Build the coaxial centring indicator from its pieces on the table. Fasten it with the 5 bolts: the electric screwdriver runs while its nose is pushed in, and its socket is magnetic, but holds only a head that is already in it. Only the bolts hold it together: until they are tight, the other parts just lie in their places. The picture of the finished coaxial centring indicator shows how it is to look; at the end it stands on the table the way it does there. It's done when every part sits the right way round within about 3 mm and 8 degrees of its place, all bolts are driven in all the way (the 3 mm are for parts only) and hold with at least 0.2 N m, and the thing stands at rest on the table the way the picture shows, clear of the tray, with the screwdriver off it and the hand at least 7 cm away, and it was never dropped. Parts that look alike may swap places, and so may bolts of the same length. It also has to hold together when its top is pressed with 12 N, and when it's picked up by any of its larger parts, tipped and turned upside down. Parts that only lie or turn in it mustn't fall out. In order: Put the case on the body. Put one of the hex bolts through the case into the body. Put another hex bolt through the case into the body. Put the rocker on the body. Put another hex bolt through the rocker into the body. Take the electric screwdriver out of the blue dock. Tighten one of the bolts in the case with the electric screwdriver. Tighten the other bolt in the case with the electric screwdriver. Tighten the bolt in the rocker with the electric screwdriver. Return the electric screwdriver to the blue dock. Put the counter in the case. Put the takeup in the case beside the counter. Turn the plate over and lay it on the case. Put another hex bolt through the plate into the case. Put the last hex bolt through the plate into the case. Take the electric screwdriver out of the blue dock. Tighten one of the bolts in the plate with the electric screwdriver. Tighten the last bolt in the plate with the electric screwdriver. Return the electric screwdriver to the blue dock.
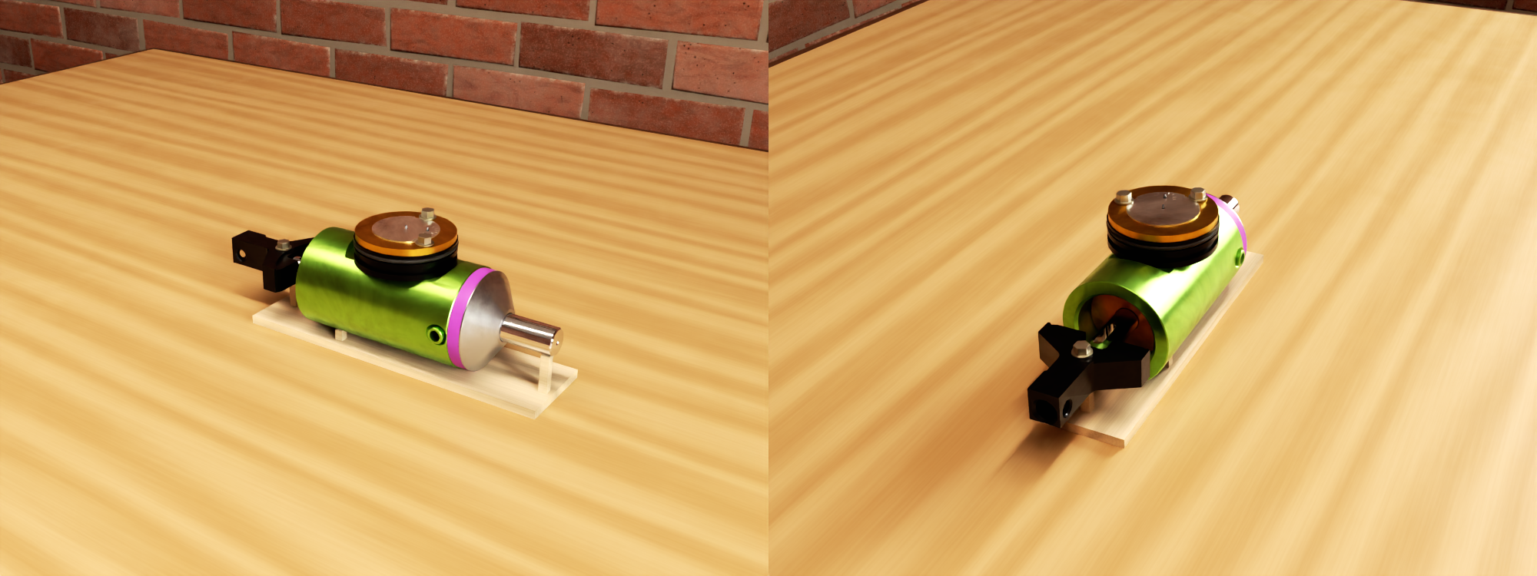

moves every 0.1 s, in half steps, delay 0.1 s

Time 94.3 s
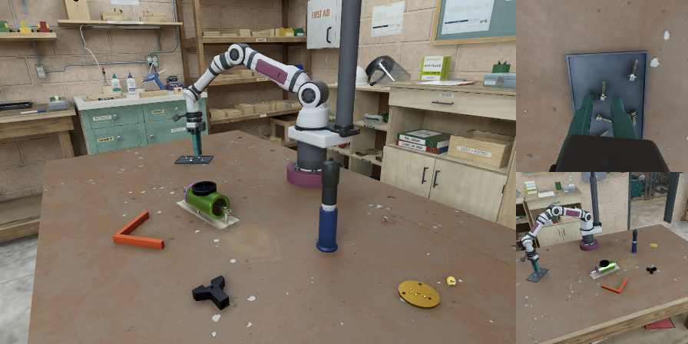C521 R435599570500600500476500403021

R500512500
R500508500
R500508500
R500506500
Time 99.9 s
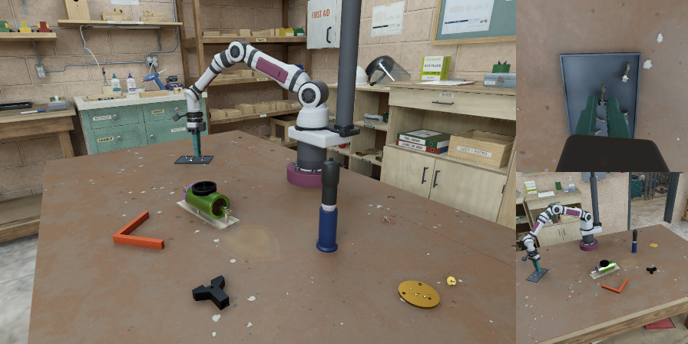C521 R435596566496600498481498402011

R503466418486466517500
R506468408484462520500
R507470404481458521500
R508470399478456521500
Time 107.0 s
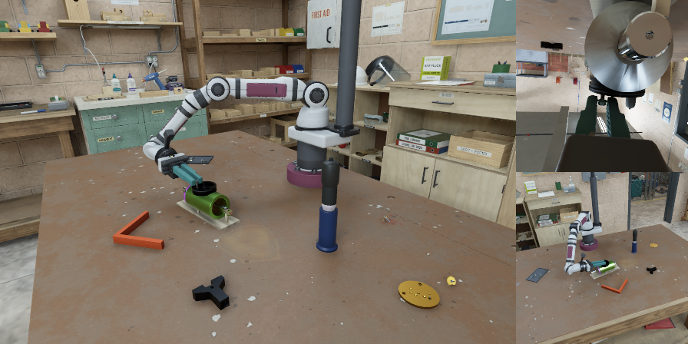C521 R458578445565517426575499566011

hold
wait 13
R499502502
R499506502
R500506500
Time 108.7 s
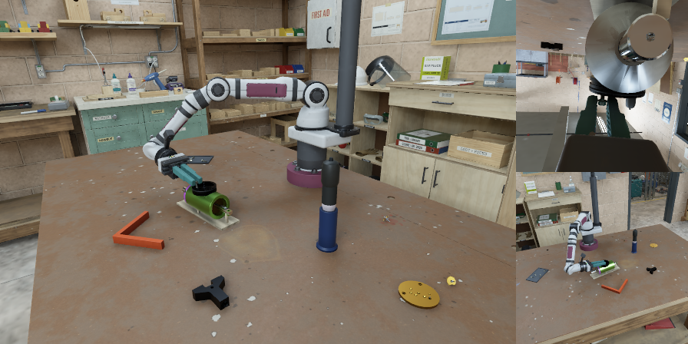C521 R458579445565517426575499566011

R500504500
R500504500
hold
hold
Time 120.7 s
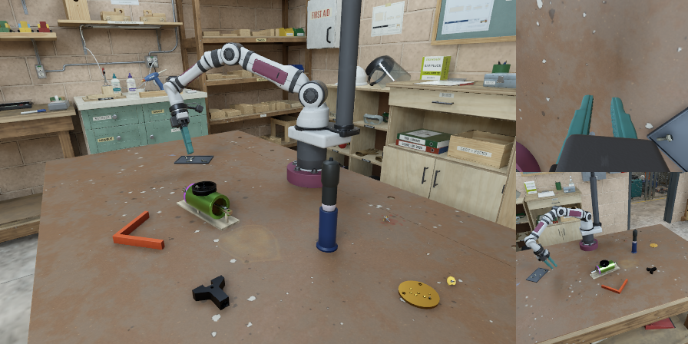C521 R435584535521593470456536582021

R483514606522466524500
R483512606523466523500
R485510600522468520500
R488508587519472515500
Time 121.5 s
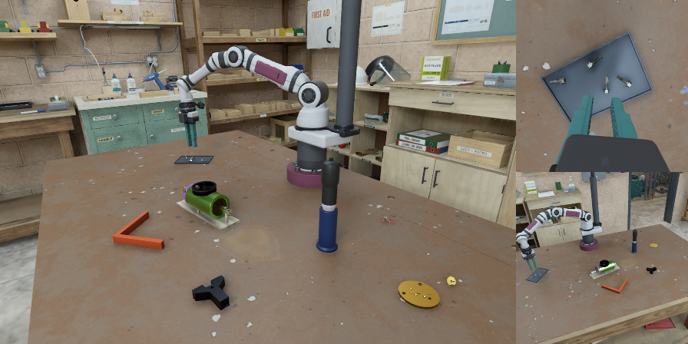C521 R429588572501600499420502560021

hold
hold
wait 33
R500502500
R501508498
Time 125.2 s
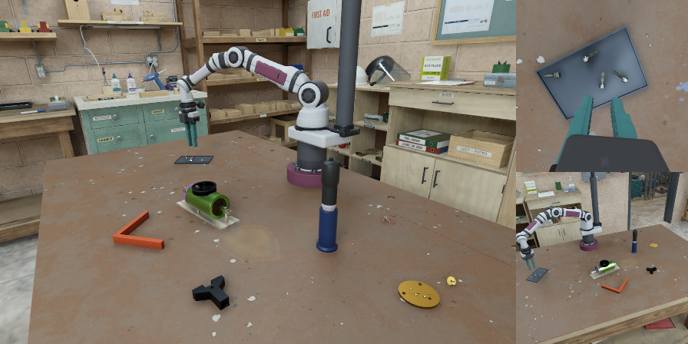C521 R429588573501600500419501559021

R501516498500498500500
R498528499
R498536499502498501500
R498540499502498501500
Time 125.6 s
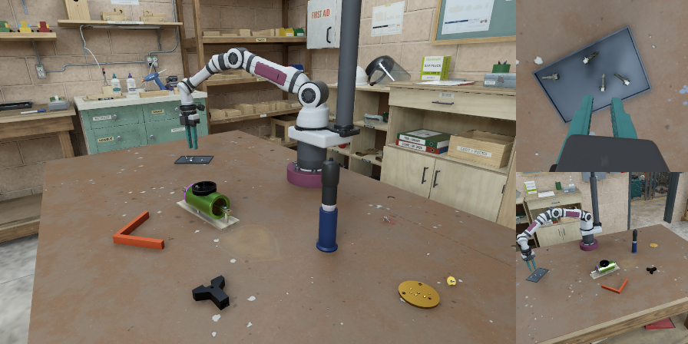C521 R429592573501600500419501559021

R498536499500496500500
R500530500
R500520500
R500514500
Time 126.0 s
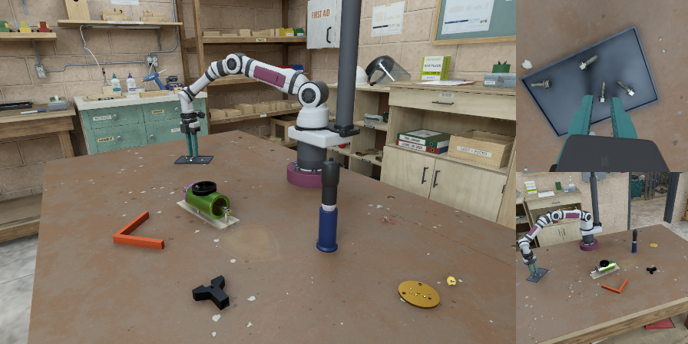C521 R429599573501600500418501557021

hold
R500504500
hold
R498500499500500500479
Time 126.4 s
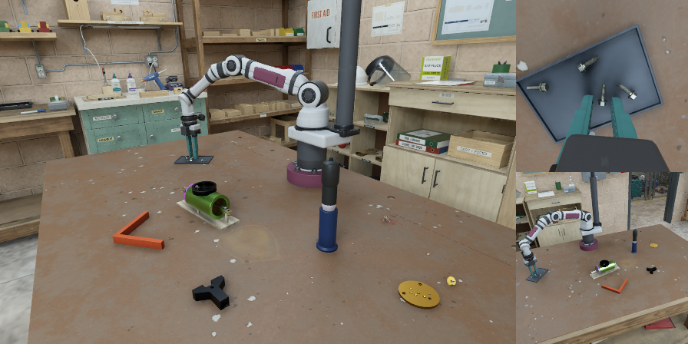C521 R429602573501600500418500557021

hold
hold
hold
hold
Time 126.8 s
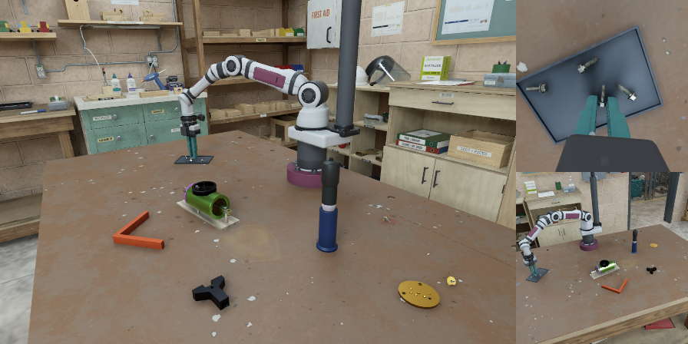C521 R429601573501600500418500557011

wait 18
R500498500
R500492500
R500484497
R501476488503496500500
R504470475506492499500
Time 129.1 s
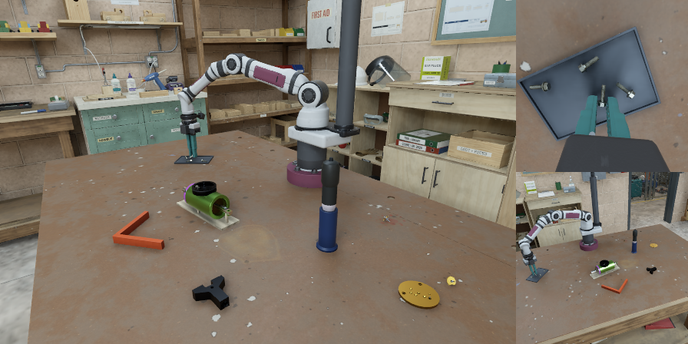C521 R429599572500600501418500557011

R505468461508488499500
R506470447511484496500
R508472435514480495500
R510474426515478497500
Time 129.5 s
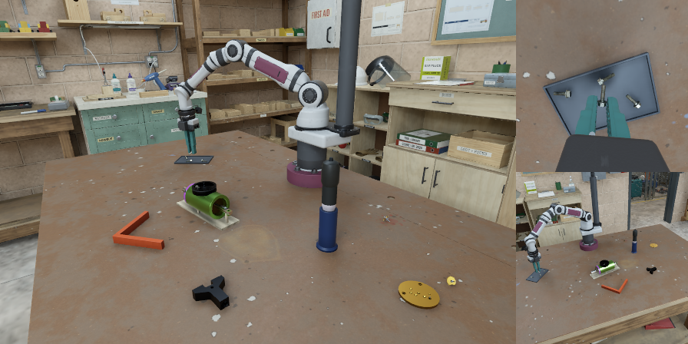C521 R430592563501600509412496547011

R514474420520474498500
R518474415521472496500
R520474409522468497500
R526474406524466498500
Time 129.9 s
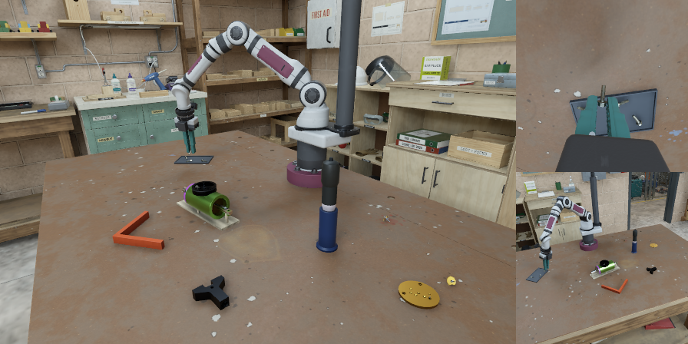C521 R434586543497596527403490524011

R530472404526464500500
R531470405527462501500
R530474407526462503500
R530478407528460504500
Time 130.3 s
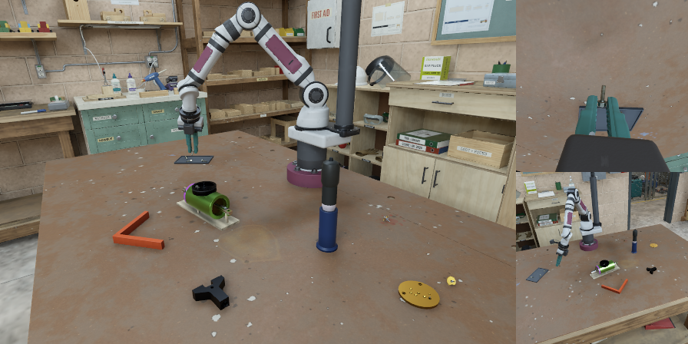C521 R441579522485589543401486494011

R530480409529460505500
R529480414529458508500
R527482414528458509500
R525484416527458511500
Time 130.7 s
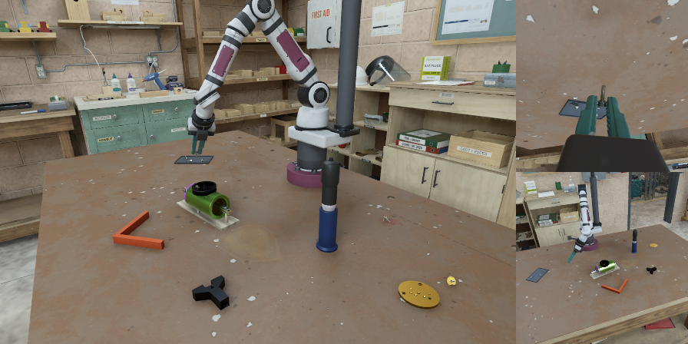C521 R447575506467578553408485464011

R525486416527458514500
R524490414527456514500
R521496415528454517500
R521498412528452519500
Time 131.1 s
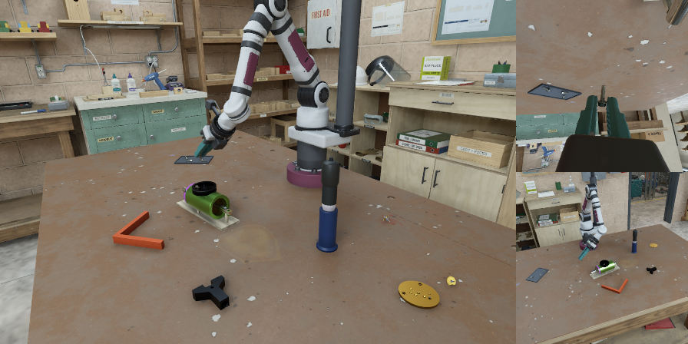C521 R453573487442561553426487434011

R521500408528452522500
R524504404526452525500
R526508406523450526500
R527510407523450526500
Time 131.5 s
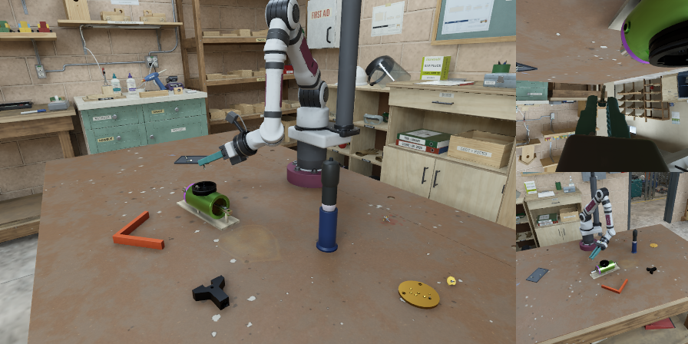C521 R458573467416539538456492411011

R527514414520456523500
R527516427514464521500
R518512448509474515500
R510506467504484508500
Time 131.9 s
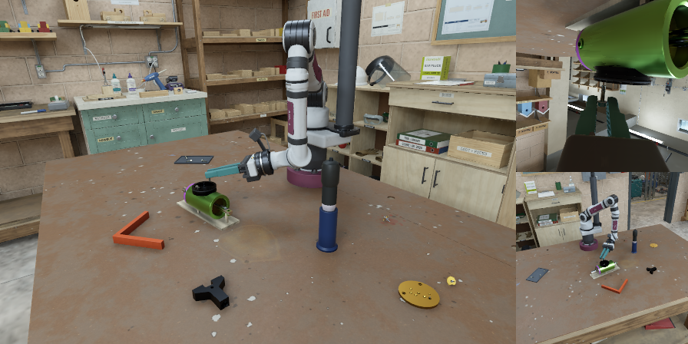C521 R464576451403520515485499401011

R504502485502492504500
hold
hold
hold
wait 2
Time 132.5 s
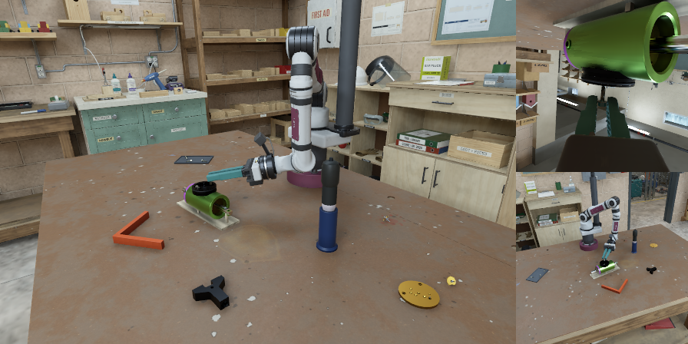C521 R465576448402518510490500401011

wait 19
R501504498
R501506498
R501508498
R500510500
R500508500
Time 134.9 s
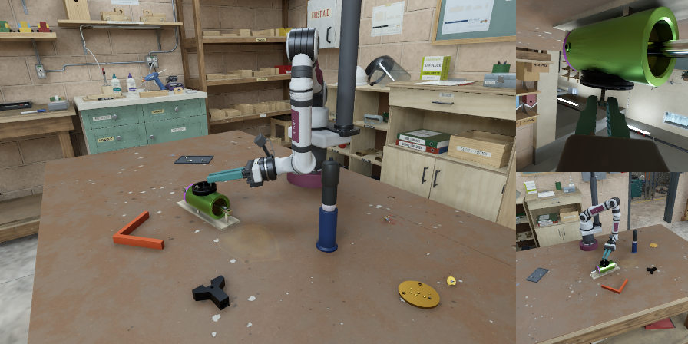C521 R465577448402518510490500401011

R500506500
hold
hold
hold
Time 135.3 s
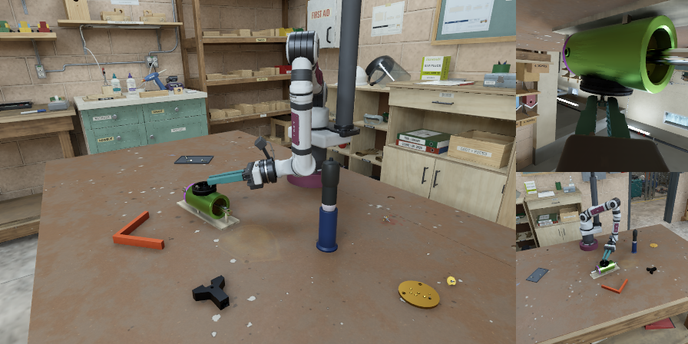C521 R465579448402518510490500401011

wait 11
R500502500502500501500
hold
hold
hold
hold
hold
hold
hold
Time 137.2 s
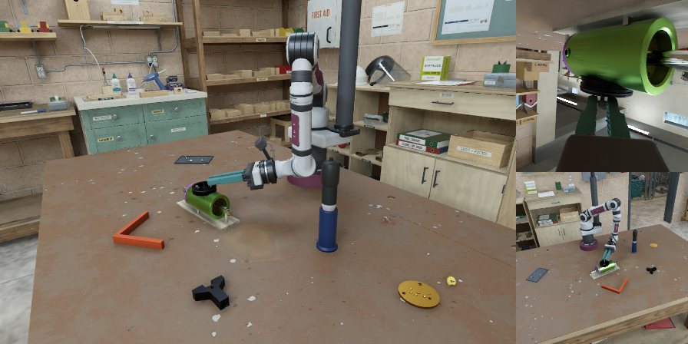C521 R465579448402517510490501401011

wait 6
R500502500
R500506500
R500506500
R500504500
hold
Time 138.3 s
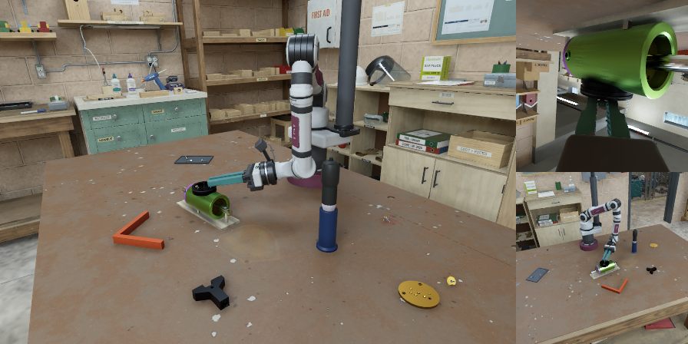C521 R465580448402517510490501401011

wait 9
R501500498500500500514
R501500498500500500504
hold
hold
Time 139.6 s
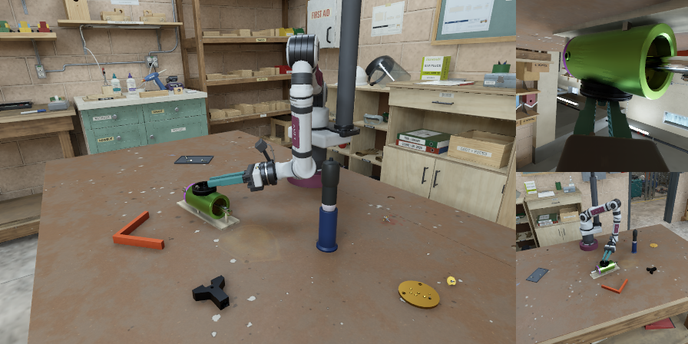C521 R466580448402517510490501401021

hold
hold
hold
hold
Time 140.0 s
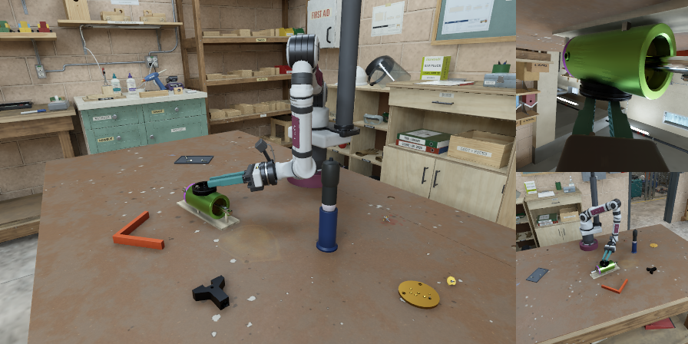C521 R466580448402517510490501401015

hold
R504496501
R510488500
R518476496
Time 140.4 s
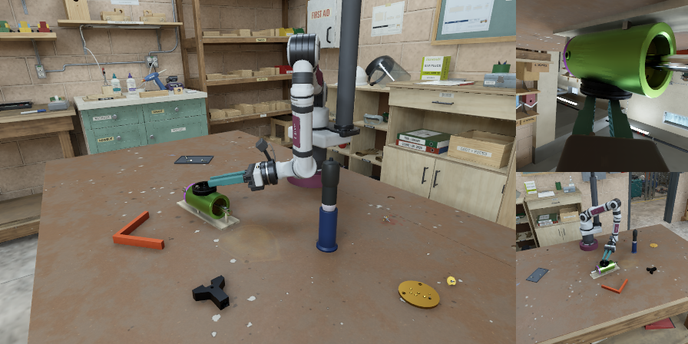C521 R466579448402517510490501401015

R527466495
R527466495
R522472497
R514484498
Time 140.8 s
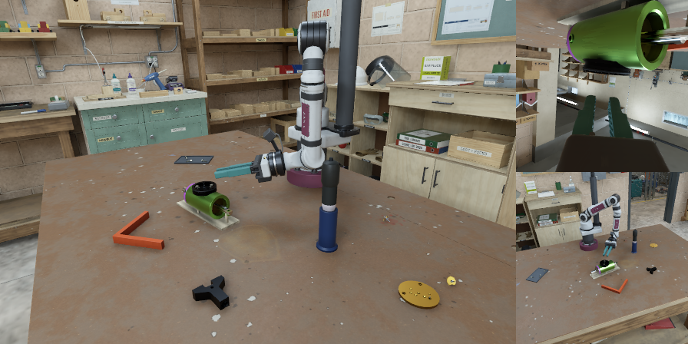C521 R472573447402517510490501400015

hold
hold
hold
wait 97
R500500500500500500519
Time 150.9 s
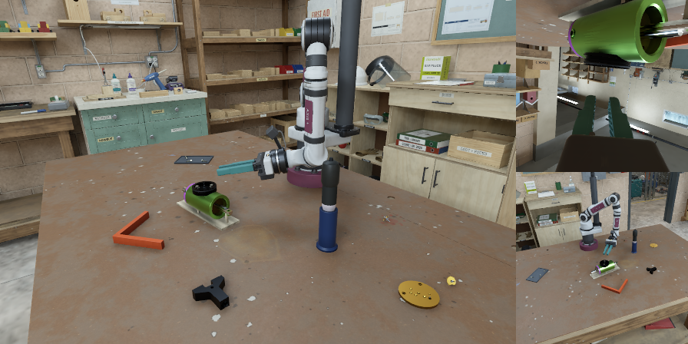C521 R473571447402517510490501401015

R497498498494504501500
R494494495486508499500
R490488490473514499500
R488484486460522499500
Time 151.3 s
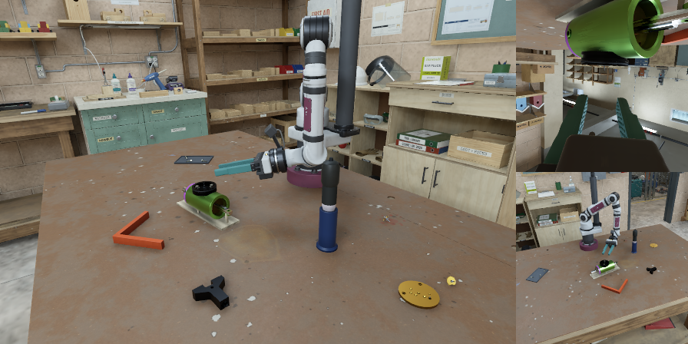C521 R472570446403518513486494401034

R488480480448530498500
R489480479440536496500
R490484480438538495500
R493490479438540495500
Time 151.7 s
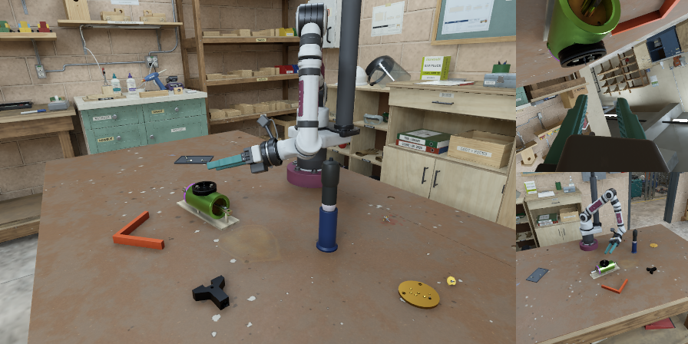C521 R469566442408529527463457418034

R499496479439540493500
R506504479443540491500
R510510477445542490500
R517516475445544490500
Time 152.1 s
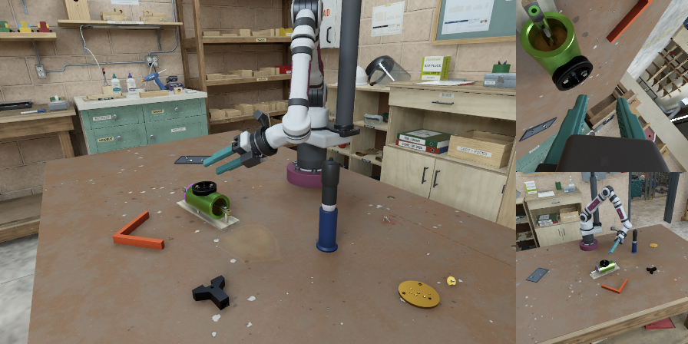C521 R470566437421549536439432459034

R522522469446544488500
R526528467450546486500
R528532464451548485500
R531534461454548484500
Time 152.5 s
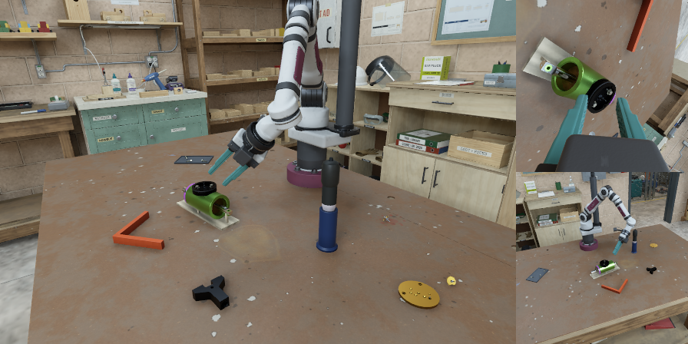C521 R475571431439570537427432510034

R535534456455550483500
R537534453456552481500
R536536447460552479500
R536538442463554479500
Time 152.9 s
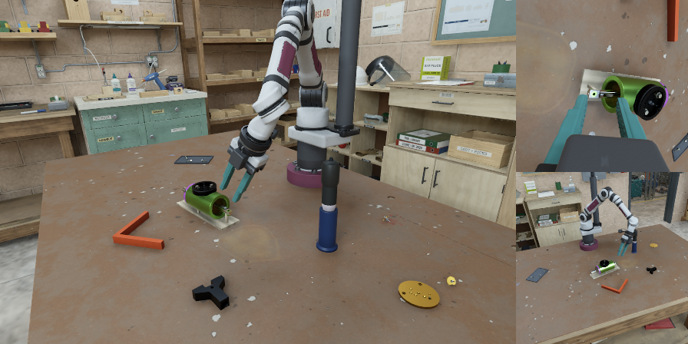C521 R482579421463588530433452557034

R536538437464556477500
R535536436467556477500
R531534435470558477500
R525532436471558475500
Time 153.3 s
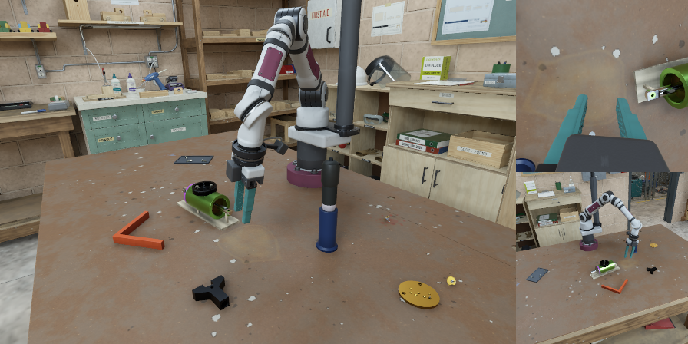C521 R490586407489598518460479589034

R521528435471560475500
R517522432474560472500
R510518429475560470500
R501514427477560472500
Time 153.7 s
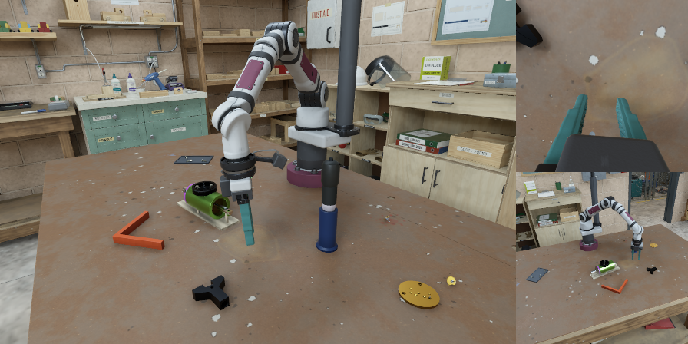C521 R495592392512599499502501600034

R493510428478558470500
R481504430477558467500
R467496431479558466500
R457490436479556466500
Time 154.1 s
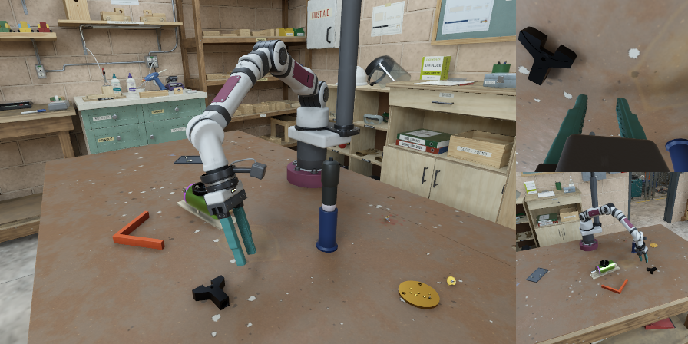C521 R492593377529593475546509588034

R449484445478550470500
R447482454478544473500
R456484468483532479500
R471488482490520487500
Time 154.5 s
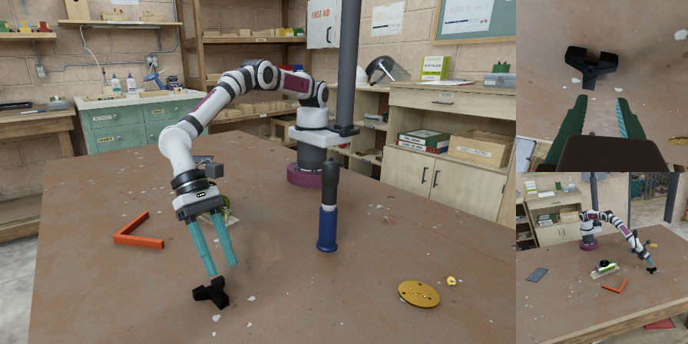C521 R482589365536580452576506565034

R483494492495510493500
R495498496
hold
hold
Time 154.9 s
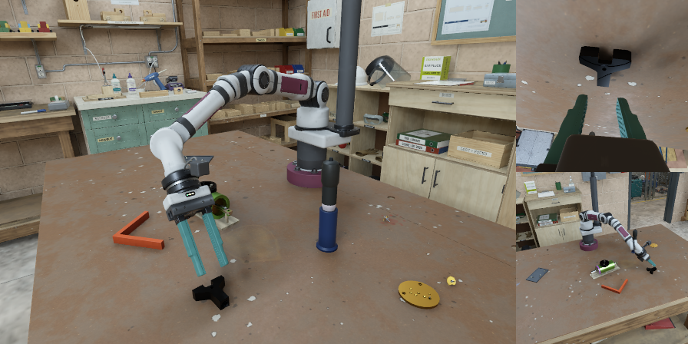C521 R479587363536577447580504560034

hold
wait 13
R500504500
R500510497498500499500
R503520492
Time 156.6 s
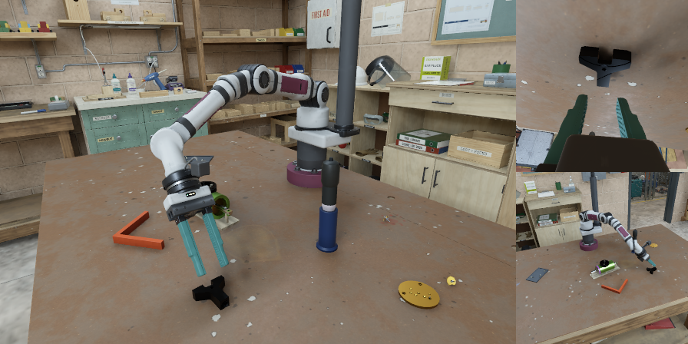C521 R479588363536577447580504560034

R506530489
R507536488499498502500
R507536488
R507532491
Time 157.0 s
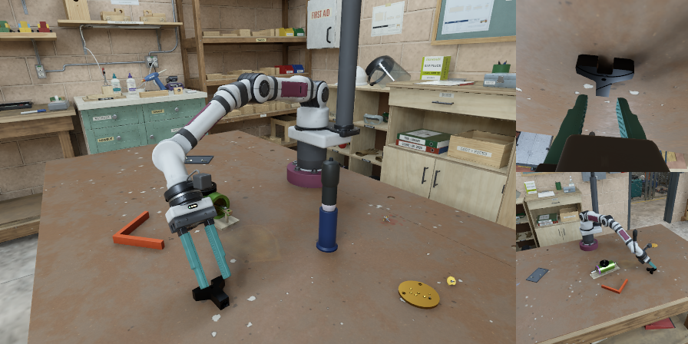C521 R480595361536577447579505561034

R506524492
R504516495
R502510497
hold
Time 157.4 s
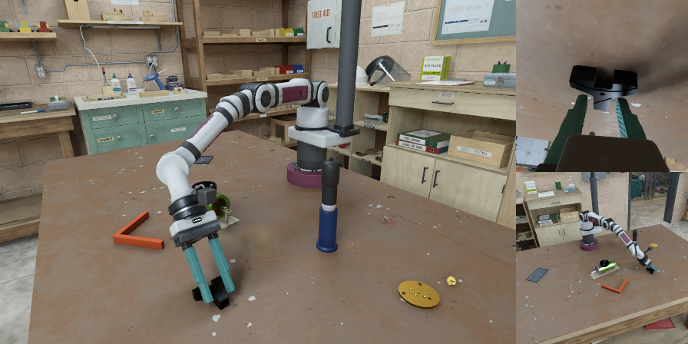C521 R482599360536576447579505561034

R500502500
R500502500498500499466
hold
hold
